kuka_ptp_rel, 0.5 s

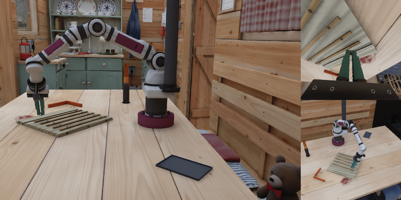R joints -13 58 71 -52 68 98, 514 1 820, 7 -46 -89, 99 10 3, 6. Camera 188 1221 1149, -13 -97 -22, -99 12 2

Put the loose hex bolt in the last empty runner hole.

PTP_REL {A1 -0.38, A2 1.84, A3 -0.39, A4 -1.93, A5 -0.24, A6 1.93}
GRIP(0.0)
